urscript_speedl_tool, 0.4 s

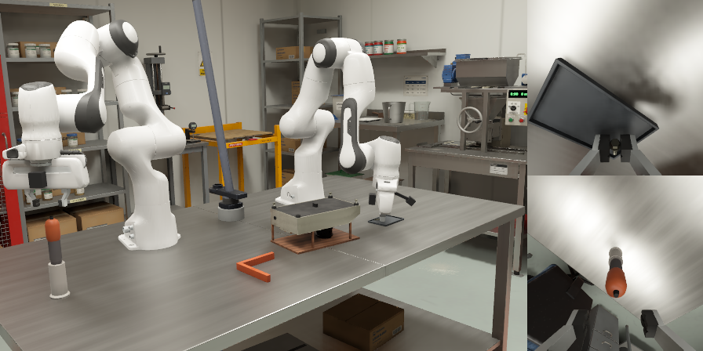R -534 290 1235, 0 100 0, 100 0 -7, 55. L 409 514 1796, -7 100 1, -15 0 -99, 11. Camera 1297, -1 19 98, 100 3 0

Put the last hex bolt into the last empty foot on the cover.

speedl(in_tool([0.000, 0.000, 0.000, 0.00, 0.00, 0.00]), a=5) # right
rq_move(79) # right
speedl(in_tool([-0.018, 0.019, -0.088, 0.02, 0.05, -0.03]), a=5) # left
rq_move(255) # left
